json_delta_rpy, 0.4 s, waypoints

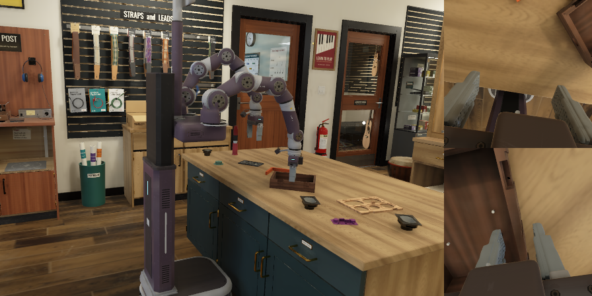R 485 -248 64, 0 0 -100, -67 -75 0, 38. L 413 30 236, 0 0 -100, -1 -100 0, 94. Base. Camera -617 -1671 554, 43 88 -19, 90 -43 3

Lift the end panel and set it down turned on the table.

{"right": {"position": {"x": 0.6, "y": 0.8, "z": -26.9}}, "left": {"position": {"x": 0.1, "y": -0.1, "z": -0.1}}}
